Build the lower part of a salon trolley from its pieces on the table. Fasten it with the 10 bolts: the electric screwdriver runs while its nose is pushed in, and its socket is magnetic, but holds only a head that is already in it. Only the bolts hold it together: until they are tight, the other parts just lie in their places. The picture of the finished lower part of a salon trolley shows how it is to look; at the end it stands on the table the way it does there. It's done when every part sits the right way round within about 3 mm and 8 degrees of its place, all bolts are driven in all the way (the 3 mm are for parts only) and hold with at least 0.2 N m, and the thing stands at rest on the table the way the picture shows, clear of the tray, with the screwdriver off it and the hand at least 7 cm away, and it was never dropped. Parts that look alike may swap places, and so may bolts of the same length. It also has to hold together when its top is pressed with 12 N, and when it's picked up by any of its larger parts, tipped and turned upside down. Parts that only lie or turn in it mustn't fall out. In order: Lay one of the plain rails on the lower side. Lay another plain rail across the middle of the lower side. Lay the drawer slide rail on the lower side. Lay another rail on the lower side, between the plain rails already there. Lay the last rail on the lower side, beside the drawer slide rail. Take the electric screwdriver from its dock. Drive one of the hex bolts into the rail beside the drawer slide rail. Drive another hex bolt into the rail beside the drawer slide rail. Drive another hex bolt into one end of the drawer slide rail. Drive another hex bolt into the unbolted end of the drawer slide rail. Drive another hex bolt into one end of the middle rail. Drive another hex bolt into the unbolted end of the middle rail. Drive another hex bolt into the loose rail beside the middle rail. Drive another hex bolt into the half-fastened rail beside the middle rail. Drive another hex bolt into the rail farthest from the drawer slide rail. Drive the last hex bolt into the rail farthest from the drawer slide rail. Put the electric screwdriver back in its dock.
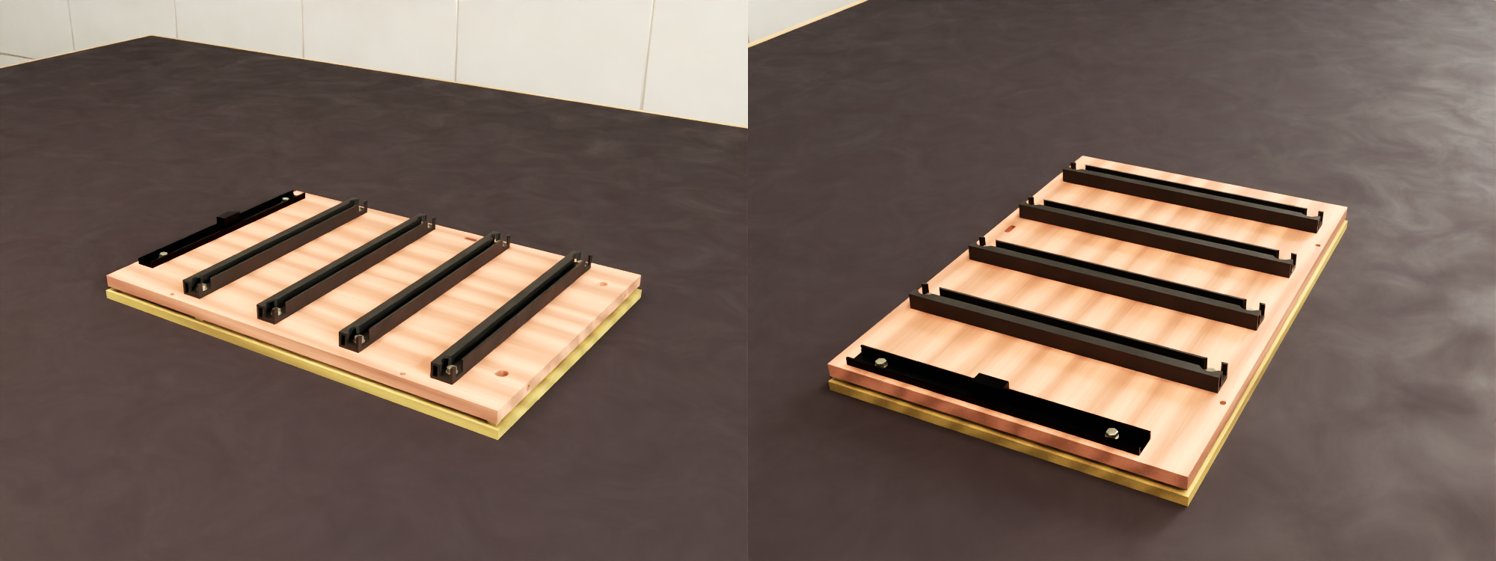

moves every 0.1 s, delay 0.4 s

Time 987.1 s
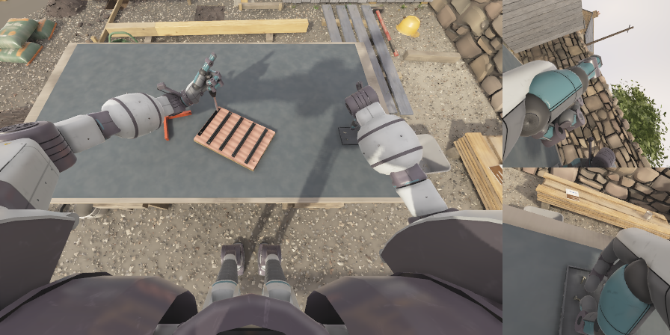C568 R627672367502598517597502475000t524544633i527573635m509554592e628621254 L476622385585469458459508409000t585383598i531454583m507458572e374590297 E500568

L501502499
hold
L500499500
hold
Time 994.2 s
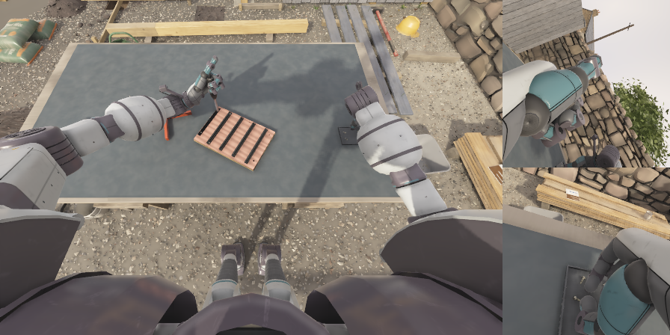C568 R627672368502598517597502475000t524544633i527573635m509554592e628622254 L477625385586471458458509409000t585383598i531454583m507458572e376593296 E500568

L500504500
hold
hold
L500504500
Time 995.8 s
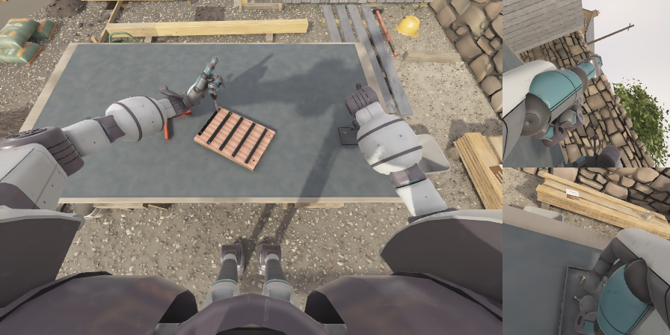C568 R627672368502598517597502475000t524544633i527573635m509554592e628622254 L476626385586471458459509409000t585383598i531454583m507458572e376594296 E500568

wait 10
L499503500
L499502501
L499501502498498498500
L499501502498497498500
L499500502499496499500
L500499502499495499500
L499499502499496499500
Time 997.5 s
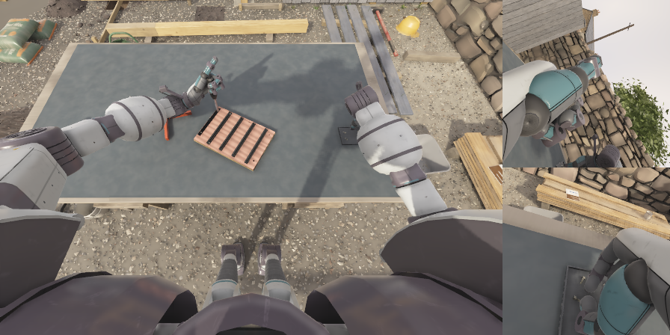C568 R627672368502598517597502475000t524544633i527573635m509554592e628622254 L476625385586471458459508409000t585383598i531454583m507458572e376594296 E500568

L499499502499497499500
L500498501499497499500
L501498500500496500500
L503498500500496500500
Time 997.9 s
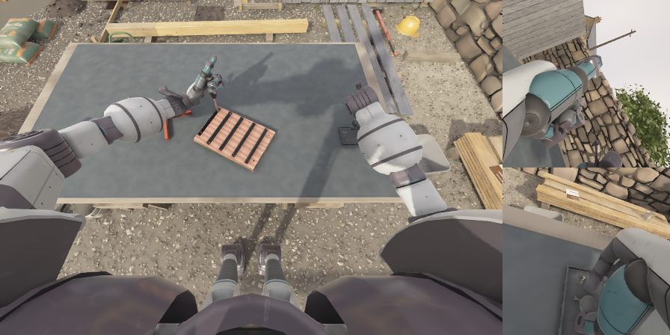C568 R627672367502598517597502475000t524544633i527573635m509554592e628622254 L476624386588470463464508407000t585383598i531454583m507458572e374594294 E500568

L504498500i501499495
L503499500
L501500500500501501500
L500500499500502501500
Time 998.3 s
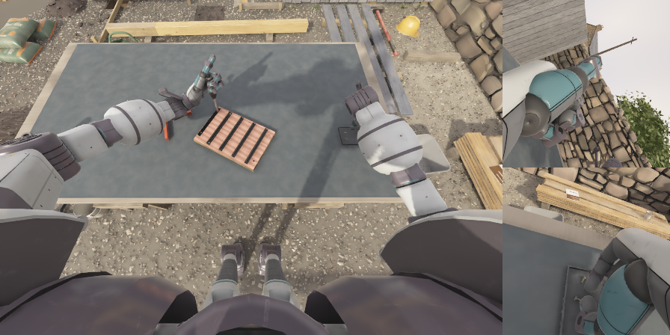C568 R627672367502598517597502475000t524544633i527573635m509554592e628621254 L476624387589469467468508406000t585383598i531454583m507458572e374595292 E500568

L499499498500502501500
hold
hold
hold
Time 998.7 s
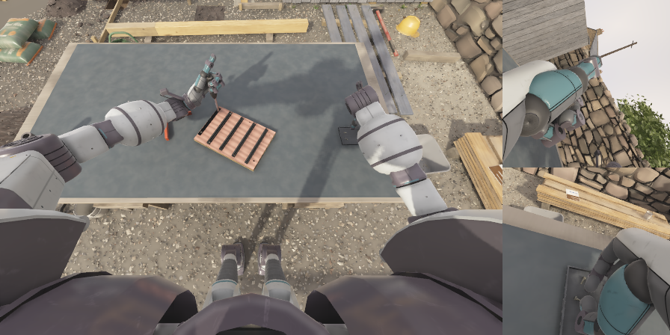C568 R627672367502598517597502475000t524544633i527573635m509554592e628621254 L477624387589468467468508406000t585383598i531454583m507458572e374595292 E500568

hold
hold
hold
hold
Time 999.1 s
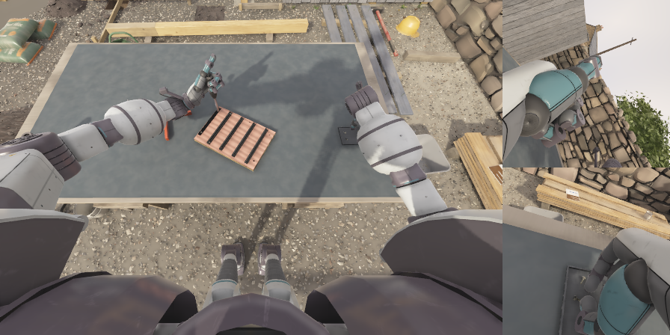C568 R627672367502598517597502475000t524544633i527573635m509554592e628622254 L477624387589469466467508406000t585383598i532454583m507458572e374595293 E500568

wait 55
R502503502500502500500
R504507505500503500500
R503508504
R501507502500501500500
R500507500
R500506500
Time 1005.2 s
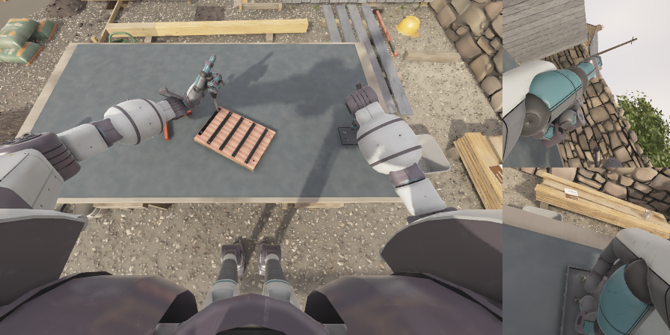C568 R628673369503598517596502473000t524544633i527573635m509554592e627622255 L477624387589469466467508406000t585383598i532454583m507458572e374595293 E500568

R499505500
R499505500
hold
R500503499
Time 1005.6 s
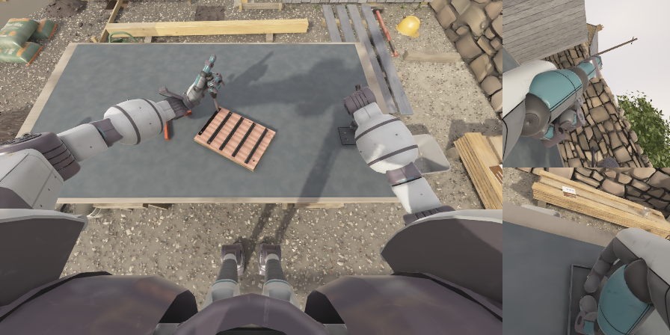C568 R628676369503598517596502472000t524544633i527573635m509554592e626623256 L477624387589469466467508406000t585383598i532454583m507458572e374595293 E500568

hold
Rt500501501i500499501
Rt499504501i500496501
hold
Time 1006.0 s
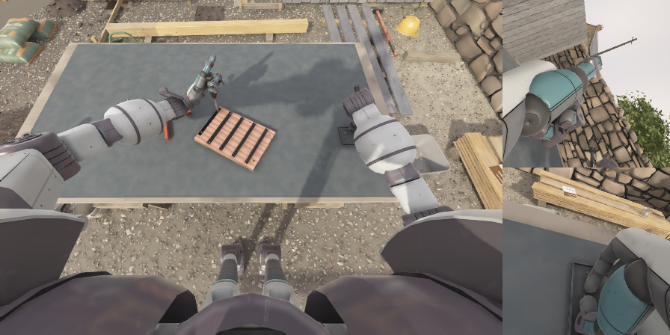C568 R628677369503598517596502472000t525544633i527573635m509554592e625623255 L477624387589469466467508406000t585383598i532454583m507458572e374595293 E500568

Rt499504500i500496500
Rt500503500i501496500
Rt500503500
Rt500499500i500499500
Rt500501499i500498499m500500498
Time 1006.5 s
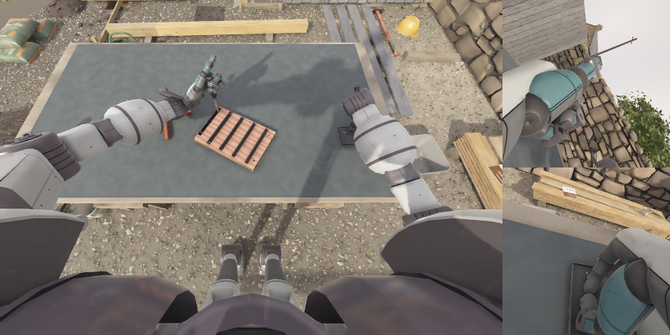C568 R628677369503598517596502472000t524548633i527569635m509554592e625623255 L477624387589469466467508406000t585383598i532454583m507458572e374595293 E500568

Rt500502499i500497499m500499496
Ri500498499
Rt501503499m500500496
Rm500500496
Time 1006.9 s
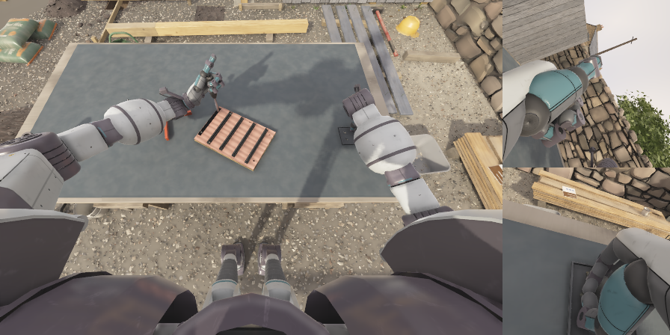C568 R628677369503598517596502472000t524550632i528566635m509554592e625623255 L477624387589469466467508406000t585383598i532454583m507458572e374595293 E500568

Rm500500496
Rm500500496
Rm500500496
Rm500500496
